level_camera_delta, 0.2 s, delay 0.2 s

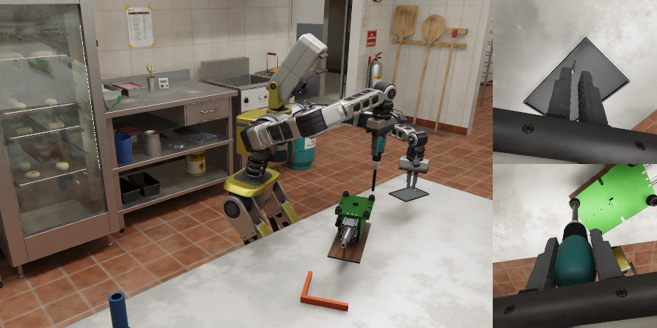R 458 495 1432, 0 100 0, -72 0 -70, 35. L 688 734 1666, 0 100 0, -87 0 50, 10. Base. Camera 798, 0 35 94, 100 1 0

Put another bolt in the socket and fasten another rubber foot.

R500505501500500500490 L500500500500500500501 B500500500
